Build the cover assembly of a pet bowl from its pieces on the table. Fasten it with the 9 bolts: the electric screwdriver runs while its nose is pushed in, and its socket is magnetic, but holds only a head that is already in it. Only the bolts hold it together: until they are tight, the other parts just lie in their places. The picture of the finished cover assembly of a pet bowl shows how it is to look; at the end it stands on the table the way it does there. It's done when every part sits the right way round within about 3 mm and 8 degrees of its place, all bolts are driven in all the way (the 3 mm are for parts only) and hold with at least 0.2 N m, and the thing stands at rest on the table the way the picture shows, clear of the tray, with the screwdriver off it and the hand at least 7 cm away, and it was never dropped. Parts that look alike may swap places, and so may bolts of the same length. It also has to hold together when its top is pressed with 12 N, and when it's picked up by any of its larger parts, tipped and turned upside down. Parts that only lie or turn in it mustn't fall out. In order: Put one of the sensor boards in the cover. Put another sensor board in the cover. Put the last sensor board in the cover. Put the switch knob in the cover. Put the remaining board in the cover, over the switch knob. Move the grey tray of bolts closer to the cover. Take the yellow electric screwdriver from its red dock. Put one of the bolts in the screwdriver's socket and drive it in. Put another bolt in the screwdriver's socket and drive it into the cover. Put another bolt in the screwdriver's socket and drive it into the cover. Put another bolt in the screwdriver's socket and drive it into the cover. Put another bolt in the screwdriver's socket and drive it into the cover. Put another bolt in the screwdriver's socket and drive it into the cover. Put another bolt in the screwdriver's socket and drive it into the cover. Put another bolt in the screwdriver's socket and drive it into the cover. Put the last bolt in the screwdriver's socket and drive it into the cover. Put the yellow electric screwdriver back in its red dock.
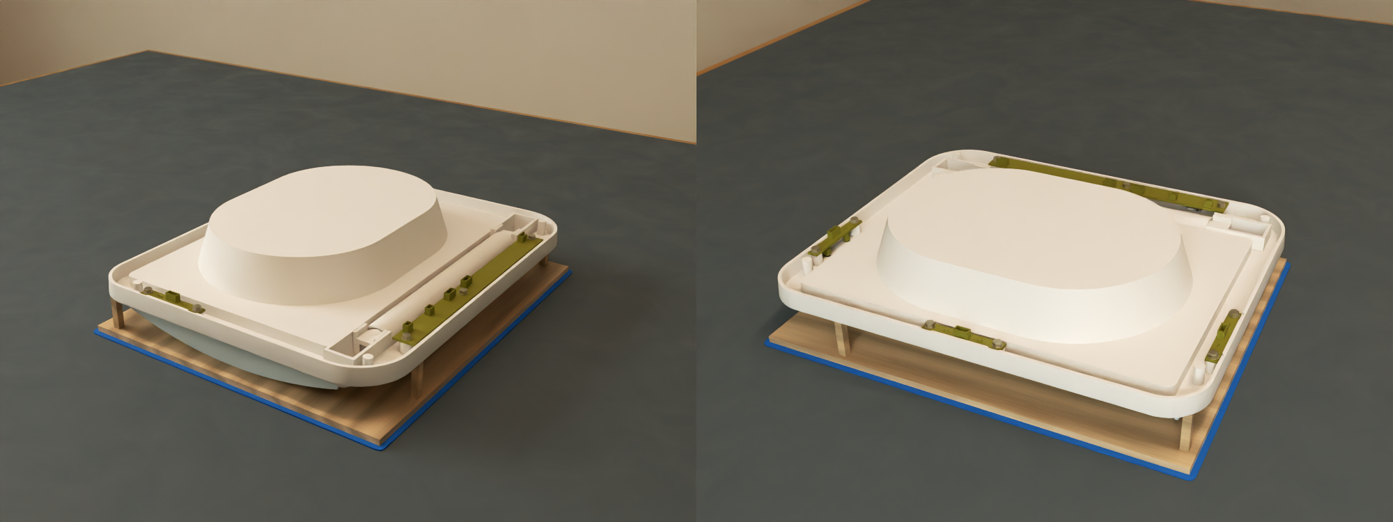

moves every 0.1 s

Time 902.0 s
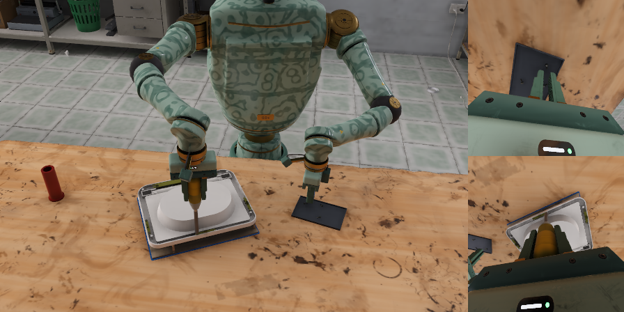C537 R478687458500600500401499486033e444630521 L561726498500600500530500595011e619672542

hold
hold
hold
R500504501
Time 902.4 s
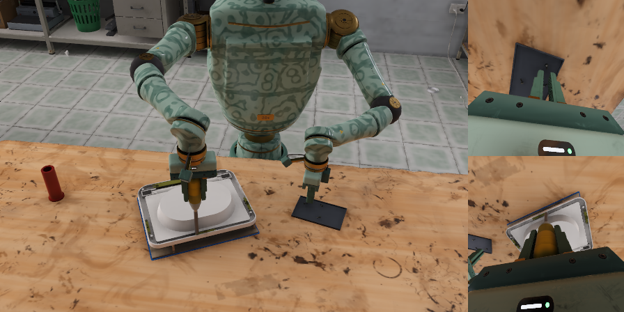C537 R478688458500600500401500486033e444630521 L561726498500600500530500595011e619672542

hold
R500504500
hold
hold
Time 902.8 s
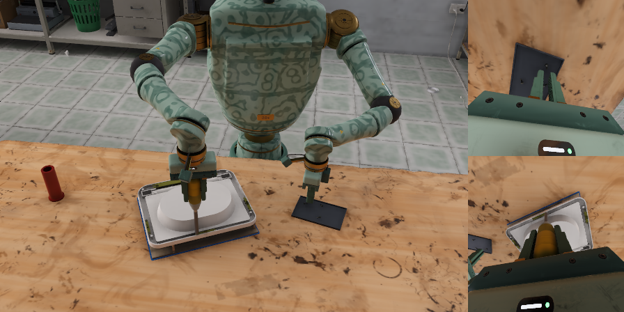C537 R478688458500600500401500486033e444630521 L561726498500600500530500595011e619672541

R500504501
hold
hold
R500504500
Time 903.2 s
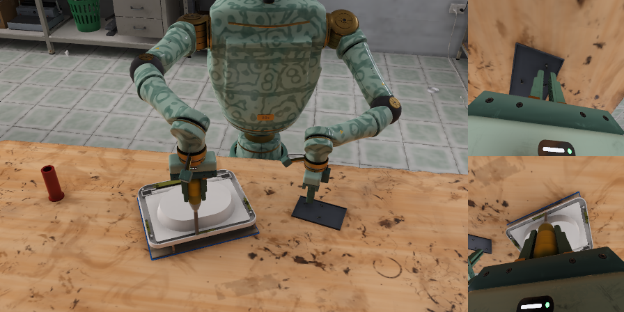C537 R478688458500600500401500486033e444630521 L561726498500600500530500595011e619672541

hold
R500505501
hold
R500504500
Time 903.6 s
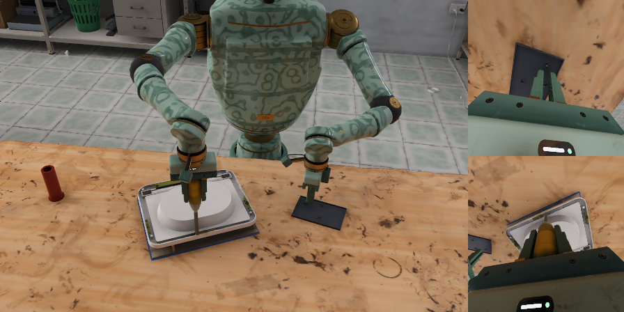C537 R478688458500600500401500486033e444630521 L561726498500600500530500595011e619672541

hold
hold
hold
hold
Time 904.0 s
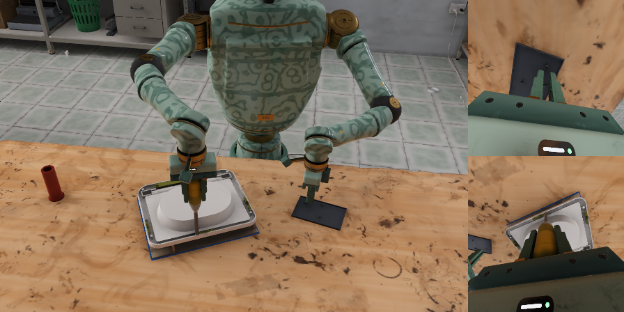C537 R478688458500600500401500486033e444630521 L561726498500600500530500595011e619672541

R500504500
hold
hold
hold
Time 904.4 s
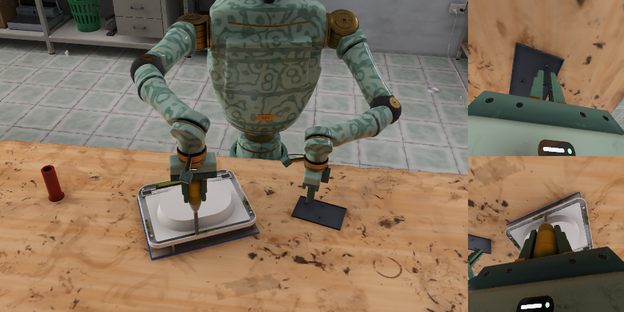C537 R478689458500600500401500486033e444630521 L561726499500600500530500595011e619672542

R500502500
R500500500
R500499500
R500498500
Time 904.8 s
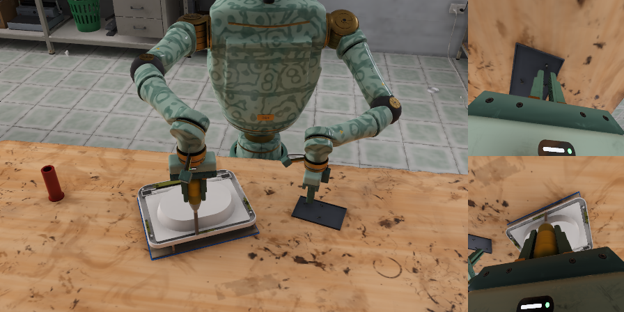C537 R478688457500600500401500486033e444630521 L561726498500600500530500595011e619672541

hold
hold
R500499501
hold
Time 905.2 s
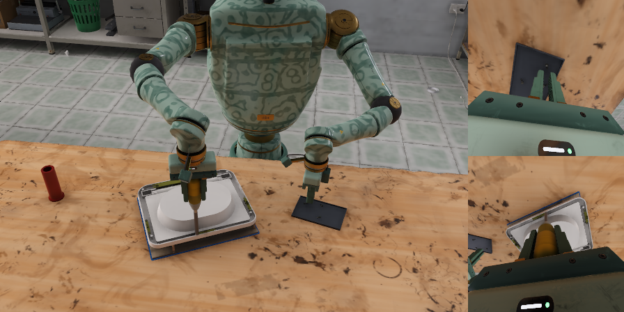C537 R478688457500600500401500486033e444630521 L561726498500600500530500595011e619672541

hold
hold
hold
hold
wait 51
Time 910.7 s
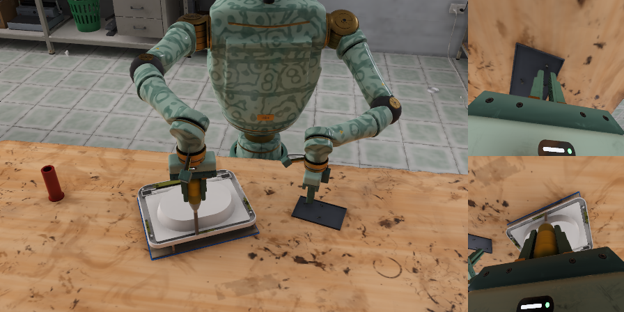C537 R478688457500600500401500486033e444630521 L561726498500600500530500595011e619672541

hold
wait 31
L500502500
L499505500500501500500
L499507500500502500500
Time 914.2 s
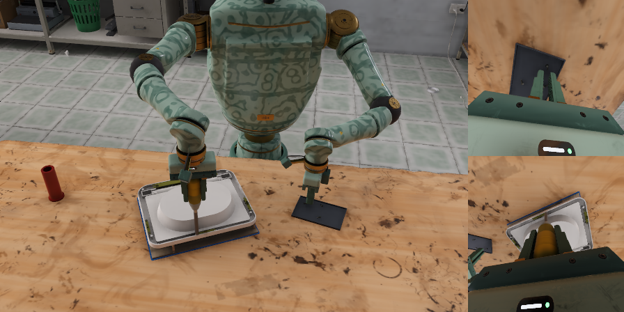C537 R478688457500600500401500486033e444630521 L561727498500600500531500595011e619673542

L499507501
L500506501
L500505501
L500503500
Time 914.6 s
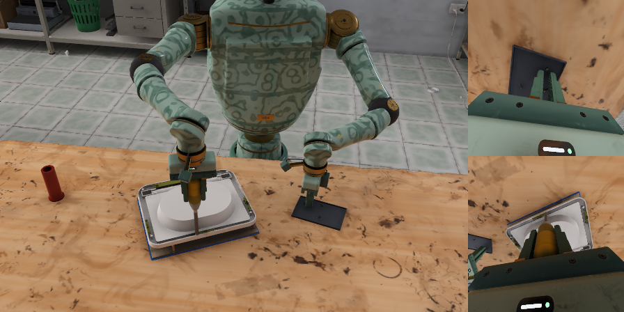C537 R478688457500600500401500486033e444630521 L561730498500600500532500595011e618674542

L500502500
L500501501
hold
hold
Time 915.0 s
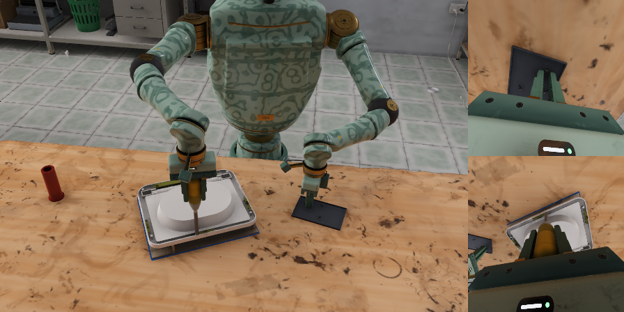C537 R478688457500600500401500486033e444630521 L561731498500600500532500595011e618675543

L500500501500500500489
hold
hold
hold
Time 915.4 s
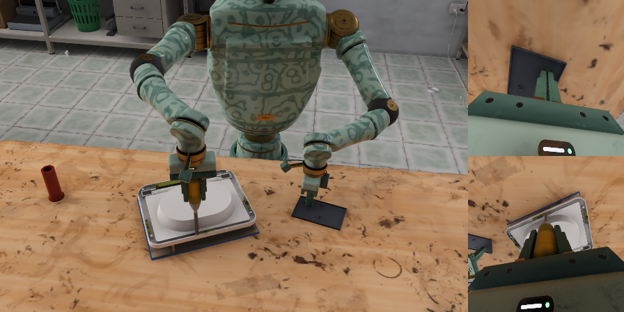C537 R478688457500600500401500486033e444630521 L561731498500600500532500595002e618675543

hold
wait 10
L500499500
R500497500 L499495500
R500496500 L498491499501500502500
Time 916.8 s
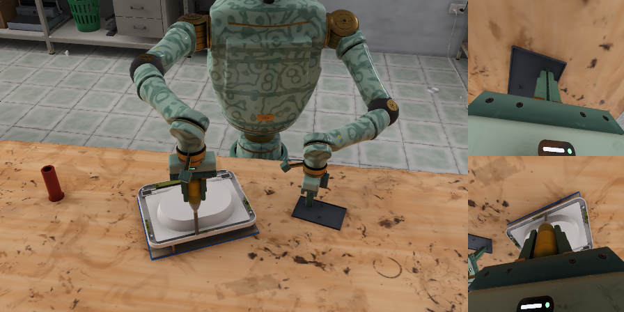C537 R478688457500600500401500486033e444630521 L561730498500600500532500595002e618674542

R500493501 L495487498503499507500
R500490501 L491484496505498513500
R501488502 L485486493507496519500
R502487503500500499500 L480489490508494524500
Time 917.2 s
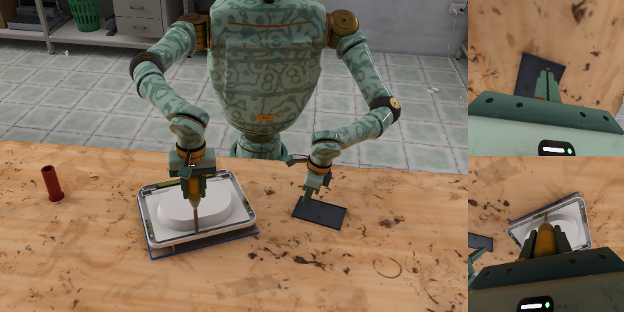C537 R478685458500600500401500486033e444628521 L558725497486599505530499595002e619673542

R507483508500500496500 L477491488507493527500
R514479515499500493500 L476492487506493528500
R523477523499500489500 L475489487504492527500
R529477528499500487500 L476487489503491524500
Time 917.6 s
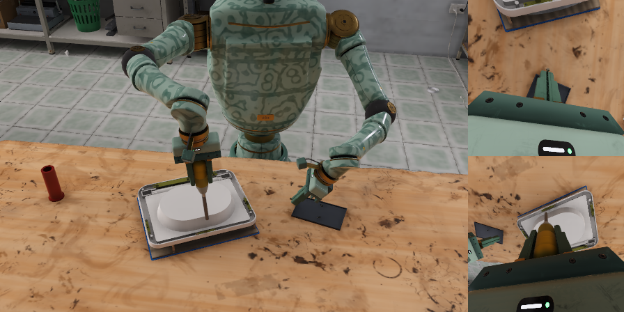C537 R483678462508600498401507486033e438625524 L548722491447584512521499598002e617678544

R533482532499500487500 L480486493502493518500
R535488534499500487500 L486486497500496512500
R536495535499500486500 L492489500500498506500
R537500533499500486500 L496493501
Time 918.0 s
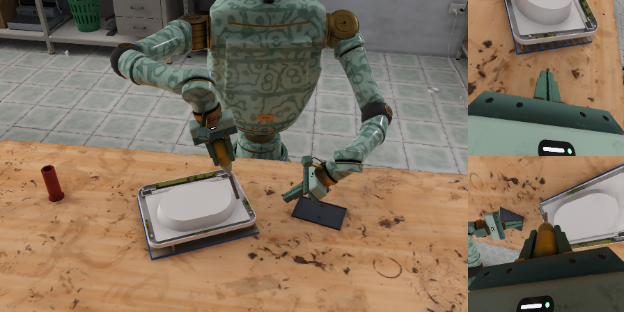C537 R499672478529596496405528486033e429626528 L540715488428569508512500599002e615681546

R538506530499500487500
R538511526499500487500e496514502 L499499501
R533513520499500489500
R525513514499499492500
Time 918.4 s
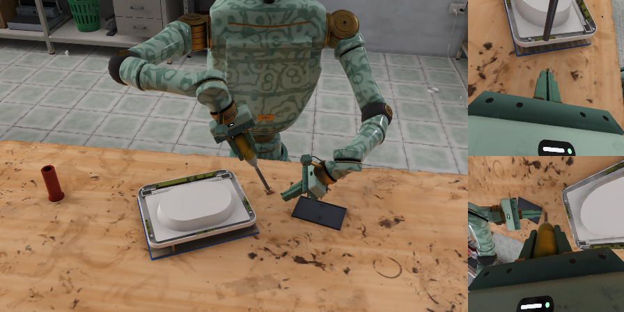C537 R515676488546589494412544485033e428632529 L539715488428569509512500599002e615680546

R517512508500500495500
R511510503500500497500
R506507501
R503504500
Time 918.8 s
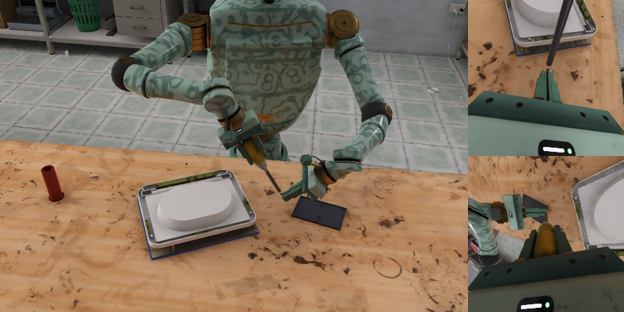C537 R520681490550586494414549485033e429636528 L539715488428569509512500599002e615680546

hold
R501499501 L500499500
hold
hold
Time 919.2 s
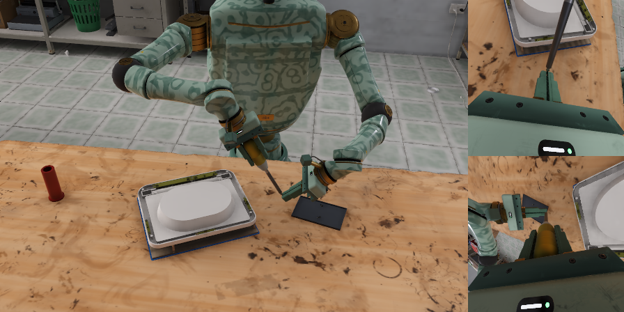C537 R521682490550586494414549485033e430636528 L539714488428569509512500599002e615680546

L500499501
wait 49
L500500500500500503500
L500501500501500509500
L499501500502499513500
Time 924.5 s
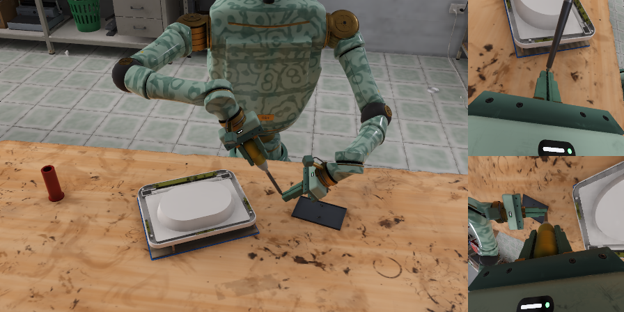C537 R521682490550586494414549485033e430636528 L539715488424564509512500599002e615682547

L499501501502499514500e493513510
L498500501501500515500
L497499501501500515500
L498499501501500511500
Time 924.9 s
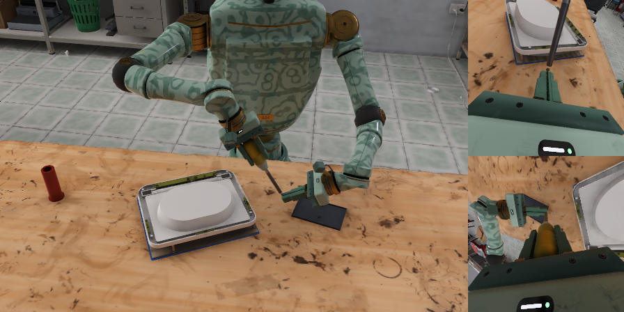C537 R521682490550586494414549485033e430636528 L539715488411545510511500599002e612686550

hold
L500500501500500501500
hold
hold
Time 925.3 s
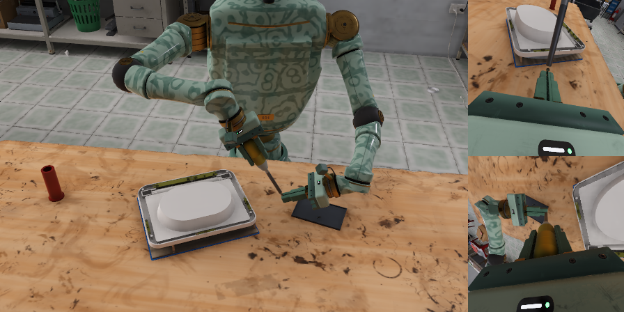C537 R521682490550586494414549485033e430636528 L538715488410541510511500599002e611687551

L501499500
hold
hold
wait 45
R500500501
